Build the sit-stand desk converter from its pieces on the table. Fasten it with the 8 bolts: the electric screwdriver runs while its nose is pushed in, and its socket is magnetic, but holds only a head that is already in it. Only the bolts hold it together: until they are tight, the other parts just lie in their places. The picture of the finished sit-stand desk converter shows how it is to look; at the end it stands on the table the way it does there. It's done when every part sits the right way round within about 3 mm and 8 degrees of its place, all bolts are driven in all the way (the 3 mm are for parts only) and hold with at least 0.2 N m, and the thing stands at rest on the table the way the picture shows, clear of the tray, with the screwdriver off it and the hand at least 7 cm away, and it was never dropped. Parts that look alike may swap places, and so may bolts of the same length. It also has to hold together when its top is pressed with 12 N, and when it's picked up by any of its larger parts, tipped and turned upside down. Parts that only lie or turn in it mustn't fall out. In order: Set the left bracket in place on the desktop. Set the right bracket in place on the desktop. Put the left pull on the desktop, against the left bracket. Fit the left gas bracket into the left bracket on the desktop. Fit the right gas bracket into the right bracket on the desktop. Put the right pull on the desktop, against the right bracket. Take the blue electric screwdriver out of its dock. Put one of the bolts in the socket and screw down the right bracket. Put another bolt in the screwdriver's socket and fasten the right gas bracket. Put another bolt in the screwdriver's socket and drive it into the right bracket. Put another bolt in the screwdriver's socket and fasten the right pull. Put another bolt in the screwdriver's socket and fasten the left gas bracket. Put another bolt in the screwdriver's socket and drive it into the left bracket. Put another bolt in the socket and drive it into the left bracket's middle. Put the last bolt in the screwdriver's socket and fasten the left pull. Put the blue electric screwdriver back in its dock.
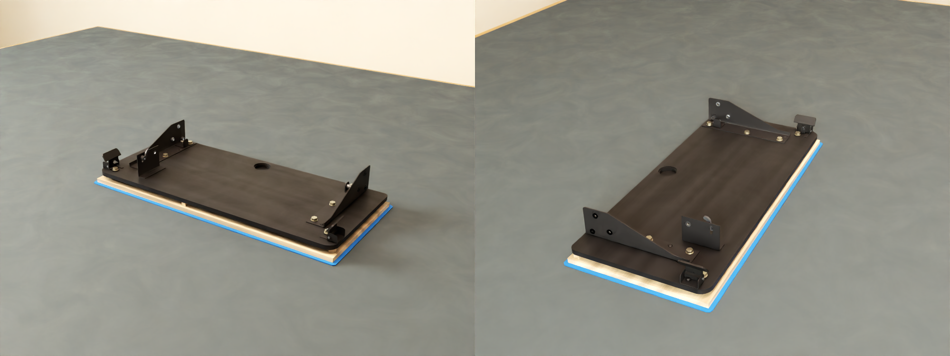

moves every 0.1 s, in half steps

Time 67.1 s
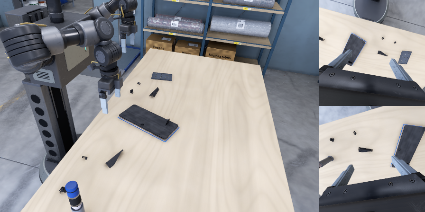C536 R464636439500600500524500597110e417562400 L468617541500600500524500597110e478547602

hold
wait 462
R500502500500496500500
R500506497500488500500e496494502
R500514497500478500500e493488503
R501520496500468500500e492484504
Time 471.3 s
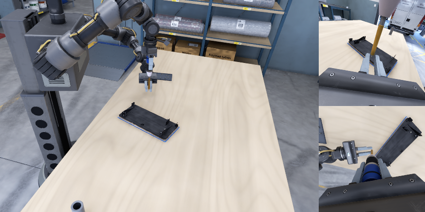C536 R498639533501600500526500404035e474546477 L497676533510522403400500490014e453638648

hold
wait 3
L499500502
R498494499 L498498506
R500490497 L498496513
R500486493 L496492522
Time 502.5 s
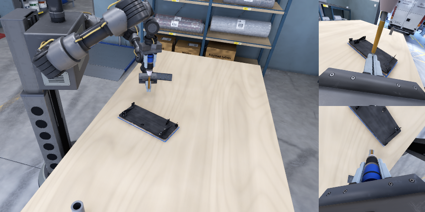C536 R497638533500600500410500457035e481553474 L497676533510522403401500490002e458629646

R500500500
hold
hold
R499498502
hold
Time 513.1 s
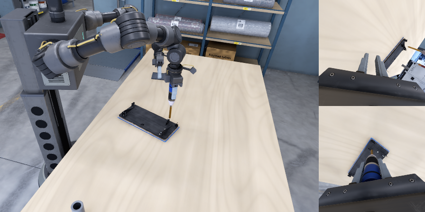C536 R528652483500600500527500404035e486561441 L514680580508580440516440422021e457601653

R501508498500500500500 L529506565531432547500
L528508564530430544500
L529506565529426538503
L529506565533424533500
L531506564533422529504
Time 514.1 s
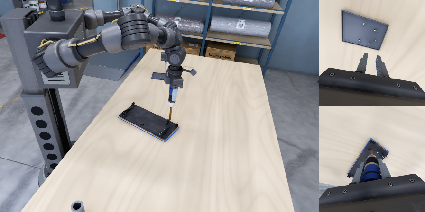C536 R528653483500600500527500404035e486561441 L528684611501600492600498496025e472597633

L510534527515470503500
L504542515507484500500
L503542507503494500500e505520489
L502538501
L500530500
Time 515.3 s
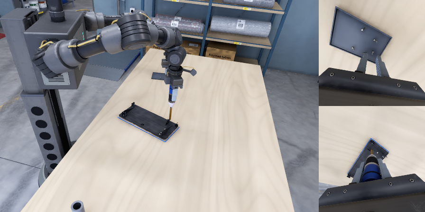C536 R528653483500600500527500404035e486562441 L530697616500600500599500515025e474604628

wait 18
L500498500500500500496
R498502499 L500502500
R498508499 L498504499500500500487
R498516499 L498510499
R498520499 L498512499
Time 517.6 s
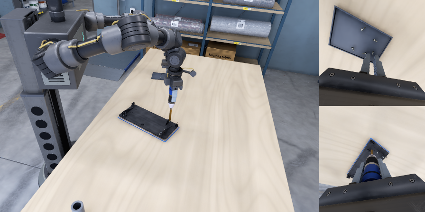C536 R528655483500600500527500404035e487563441 L530698616500600500599500515012e474605628

R498522499 L498514499
R498520499 L498512499
R498516499 L500508500
R498510499 L500506500500500500488
R498504499
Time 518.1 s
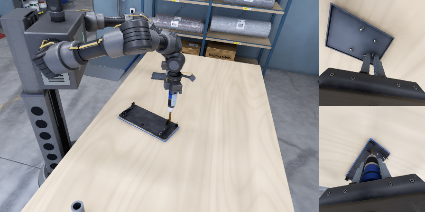C536 R528660483500600500527500404035e488566441 L530701616500600500599500515008e475607627

R499504502
R499504502
hold
hold
R500498500
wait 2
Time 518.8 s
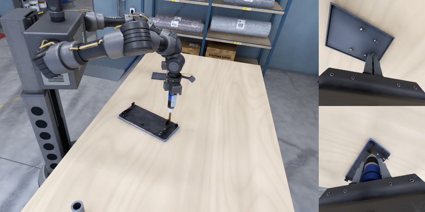C536 R528662483500600500527500404035e488567440 L530701616500600500599500515002e475607627

hold
hold
hold
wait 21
R500500500
R502504501e503512500
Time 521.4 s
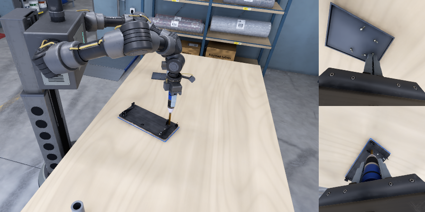C536 R528662483500600500527500404035e488567441 L530701616500600500599500515002e475607627

R502506501
R500504500e505518496
R500504500
R500506500
hold
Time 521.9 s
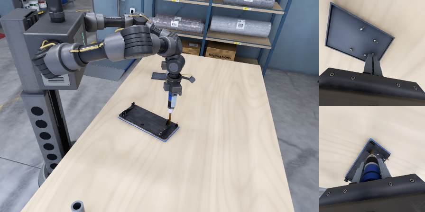C536 R528663483500600500527500404035e489570440 L530701616500600500599500515002e475607627

R500506500
hold
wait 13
L499500502
R500506500 L499498502
L500490500
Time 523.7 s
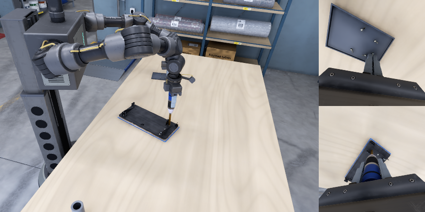C536 R528663483500600500527500404035e489570440 L529701616500600500599500515002e475607627

R500508500 L500480500
L500472500
L500464500
L501460498
L500456497500502500500
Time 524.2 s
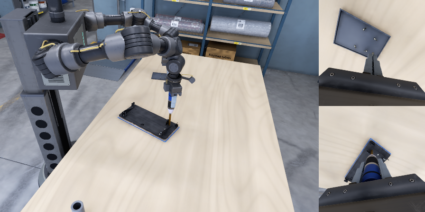C536 R528663483500600500527500404035e489570440 L529692616500600500599500515002e474602629

R500508500 L497458493497508500500
L493464485493518500500
L490472473488530496500
L486480461482544494500e481478533
L481486452477558491500
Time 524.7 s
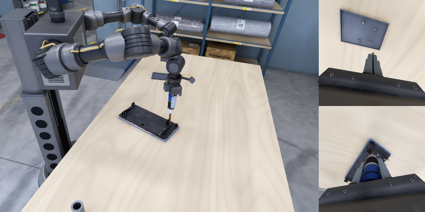C536 R528663483500600500527500404035e489570440 L527685609502600490599497489002e471596634

R500508500 L474492440472570487500
L472494433470576481500
L470496432468576477500
L470496432468578472500
L472496433469576468500
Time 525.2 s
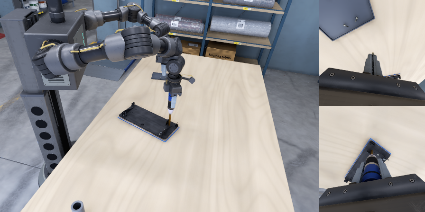C536 R528663483500600500527500404035e489571440 L520683594505594465573473438002e464597645

R500508500 L471496435468574462500e472516536
L471496435469570458500
R500508500 L471494435469568453500
L473494434472564450500
L473494434471562447500
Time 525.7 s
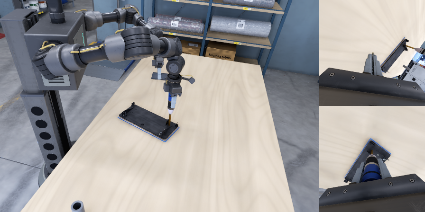C536 R528664483500600500527500404035e489571440 L512681575508577436501436423002e458602652

R501508498 L472494433470560442500
L471492435471556437500
R500508500 L472492436472552436500
R500508500 L472492436472548433500e492536504
L472492436471544430500
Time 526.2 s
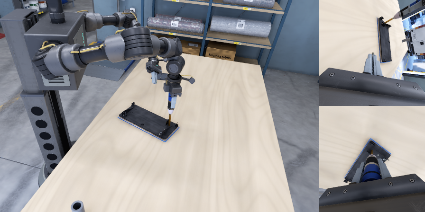C536 R528664483500600500527500404035e489571440 L505679558510553416433441455002e455611655

L471492437473538429500
R498508499 L471492437475534425500
L474492440477530429500
L478492442478524438500
R501508498 L482494446483518451500
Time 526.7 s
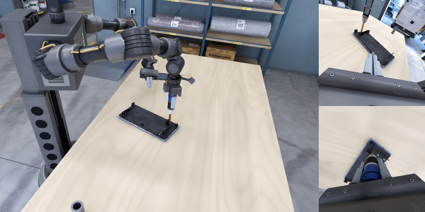C536 R528664483501600500527500404035e489571440 L498677543510528405402487485002e455623653

L489496450487510466500
L495496455492506480500
L500500466497502490500
L501500474e514500481
L502502484
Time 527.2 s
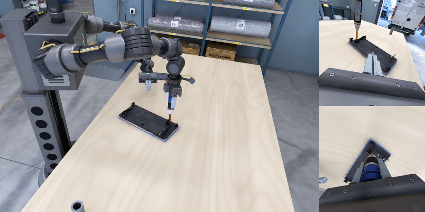C536 R528664483500600500527500404035e489571440 L497676534510523403401500490002e458628647

L503500490500500500500
L501502496
hold
hold
hold
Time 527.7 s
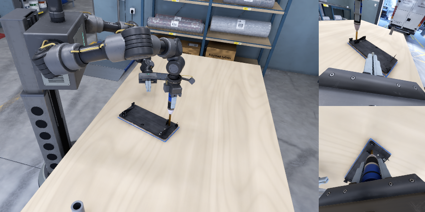C536 R528664483500600500527500404035e489571440 L497676533510523403401500490002e459627646

hold
hold
hold
hold
hold
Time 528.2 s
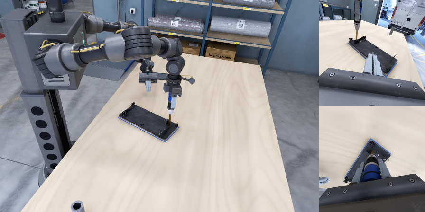C536 R528664483500600500527500404035e489571440 L497676533510523403401500490002e459627646

hold
hold
R500506500
R500502500
R500498500
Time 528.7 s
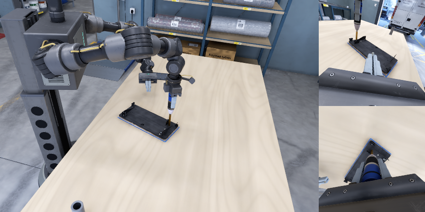C536 R528664483500600500527500404035e489571440 L497676533510523403401500490002e459627646

R498494499
R498492499
R500490500
R500488500
hold
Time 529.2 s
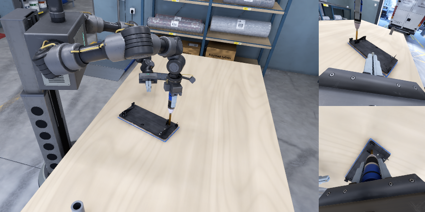C536 R528662483500600500527500404035e489570440 L498676533510523403401500490002e459627646

hold
hold
hold
hold
hold
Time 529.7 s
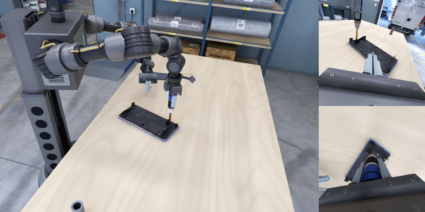C536 R528662483500600500527500404035e489570440 L498676533510523403401500490002e459627646

hold
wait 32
R500494500
R500490500
R500480500
R497472500
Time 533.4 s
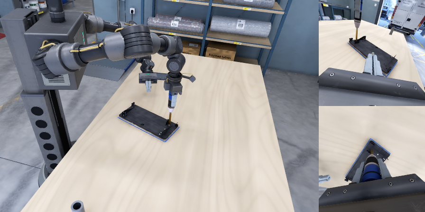C536 R528661483500600500527500404035e489569440 L498676533510523403401500490002e459627646

R495462504500504500500
R492456511500508500500
R485454524500518500500
R479456536500528500500
R470458552500540500500
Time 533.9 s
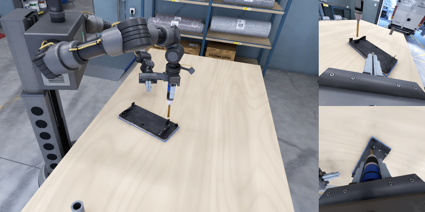C536 R526652486500600500517500402035e487563441 L498676533510523403401500490002e459627646

R462462564499548502500e495476538
R455464573499554502500e491466547
R451464578500558500500
R451464578500560500500e487466552
R452464577500560500500e485468556
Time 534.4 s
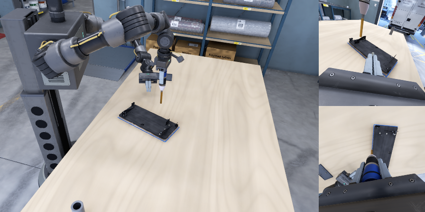C536 R514642505500600500467500406035e485556452 L498676533510523403401500490002e459627646

R454466575500560500500
R452466577500560500500e484474557
R454468575502558501500e480472559
R456470575500558500500
R461478565500552500500e486488554
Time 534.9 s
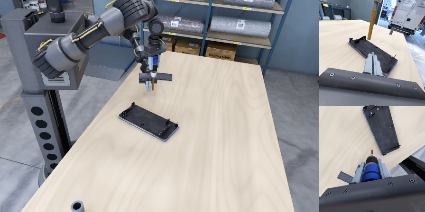C536 R502634525500600500424500435035e480550467 L498676533510523403401500490002e459628646

R468486555500544500500e483484547
R475496541502532501500
R483502527502520501500
R492506514500510500500
R499506504
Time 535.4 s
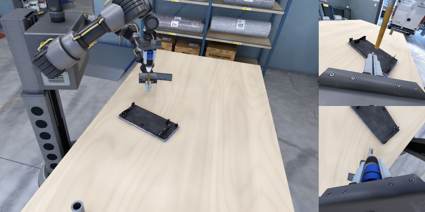C536 R497633534500600500410500456035e479549476 L498676533510523403401500490002e459627646

R500504500500502500500
hold
R498498499
hold
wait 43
R500500497
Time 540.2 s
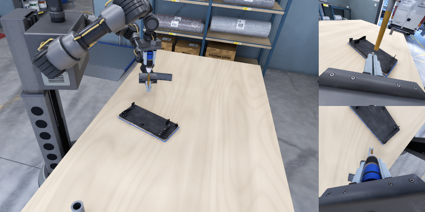C536 R497634535500600500410500457035e479550476 L498676533510523403401500490002e459627646

R501504496
R503510492
R503512492
R505510494
R502508497e501500498
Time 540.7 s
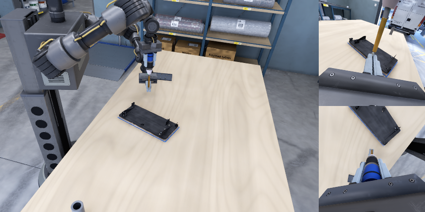C536 R497637533500600500410500457035e480552475 L498676533510523403401500490002e459627646

R501506498
R498504499
R498502499
L500498500
R500498500
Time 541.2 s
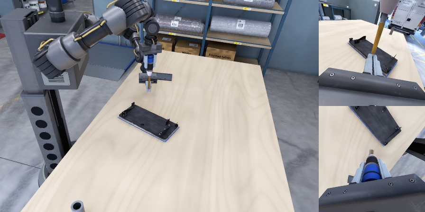C536 R498638533500600500410500457035e481552475 L498676533510523403401500490002e459627646

R500498500
hold
R499500502
R497500500
hold
R497498498
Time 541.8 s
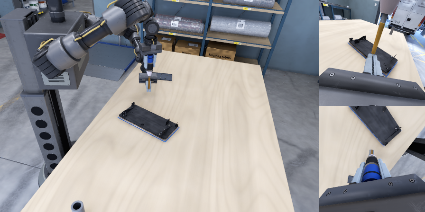C536 R497638533500600500410500457035e481552475 L498676533510523403401500490002e459627646

R500498497
R501500498
R500500500500490500500
R500500500500458500500
R499500502500428500500
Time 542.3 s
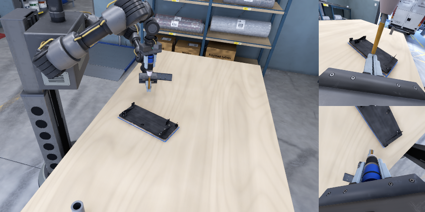C536 R498638533500600500416500446035e480552475 L498676533510523403401500490002e459627646

R500500500500414500500e485482507
R500500500501412498500
R500498500500414500500
R499498502500412500500
R497498500501412498500
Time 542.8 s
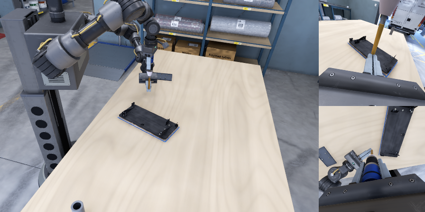C536 R498639533500600500485500401035e477548476 L498676533510523403401500489001e459627646

R498498499501418498500e485480507
R498500499500436500500
R500500500500456500500
R500500500500478500500
hold
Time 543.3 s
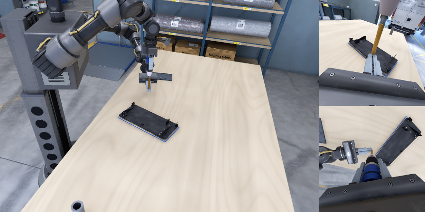C536 R498639533500600500527500404035e475545477 L498676533510523403401500490001e459627646

hold
hold
hold
hold
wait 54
L498500499500500500514
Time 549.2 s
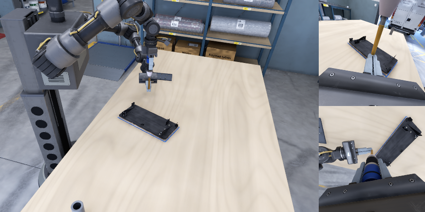C536 R498639533500600500526500404035e475545477 L498676533510523403401500490001e459627646

L498500499500500500513
hold
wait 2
L500500500
L499500502
R498494499 L498498506
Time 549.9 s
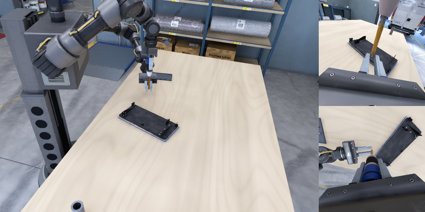C536 R498639533500600500526500404035e475545477 L498676533510523403401500490014e459627646

R500490497 L497496515
R501486496 L497492525
R508486489 L498492533500500503500
R519488477 L501492543502498511500
R530494462 L504494550505494523500
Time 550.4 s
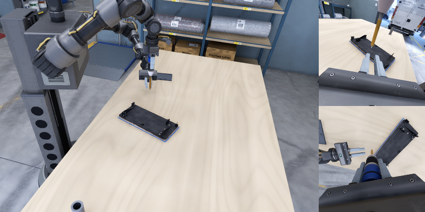C536 R500637530500600500526500404035e475544475 L497675541510524403401495488014e455625651

R540502448 L509496553509488539500
R551510436 L514500552513482554505
R556516429 L517506552515476568500
R560518423 L522508555517470576500
R560518423 L523510554517466579497e499462509
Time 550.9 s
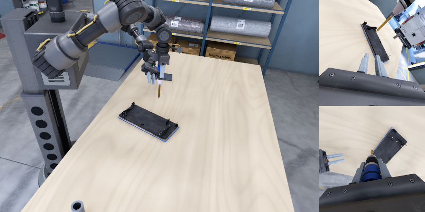C536 R514641512500600500526500404035e478546464 L502676555511541409422447466019e451618657

R562518421e525532449 L525508555519462580500
R559518422e527544448 L522508555518458577500
R558518423e527550448 L524508556520454576500
R555518426 L524508556518450574500
R548522436e518534468 L524506556517448572503
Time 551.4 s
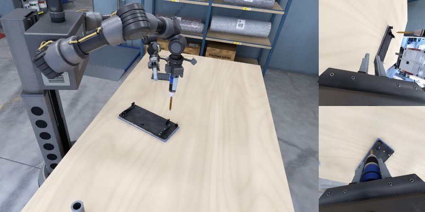C536 R530646493500600500526501404035e485556452 L508678570510561422491422438016e451609658

R540526448e517538476 L522508555520444568500
R530524462 L524506556521442567500
R521522474 L524508556521438564500
R510518485 L522508558521436560500
R503512495 L522508558521434557500
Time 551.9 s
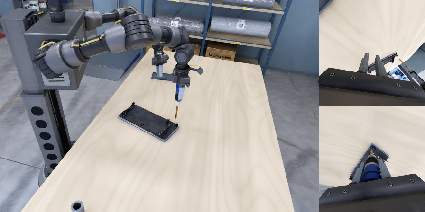C536 R536652485500600500526500404035e488563448 L514680585508579439564449442019e454604656

R500506500 L522506558521430552505
L522504558523426551500e520478480
L522504558522426545503
L524504559521424542500
L522506558522422541500
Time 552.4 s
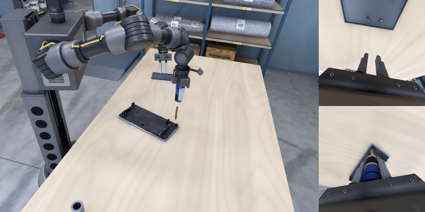C536 R536653485500600500526500404035e488565448 L519681600506591459600492495022e459600651

L524506556523422536500
L524504556524420532500
L522504558525418527500
L522504558524414525503e526492464
L522506558525414520500
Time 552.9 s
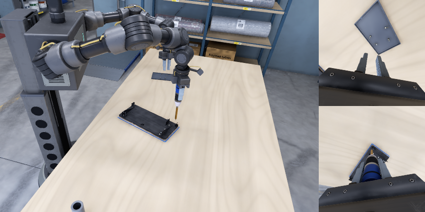C536 R536653485500600500526500404035e488565448 L525683615502598481576511564025e465599643

L522506558524418515500e526488460
Re503502495 L519510553523424512500
L516516543520436507500e522494462
Re498508499 L511530533515450506500
L511530523510466503500e514514473
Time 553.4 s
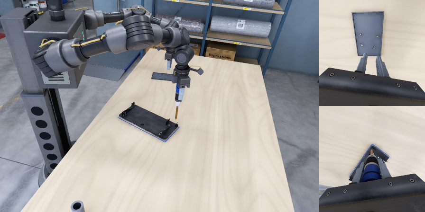C536 R536653485500600500526500404035e489564448 L530687626499600498528502596025e471598634

L501546513506482502500
L504538505503494500500
R497496500 L499538502
L498530499
L500520497
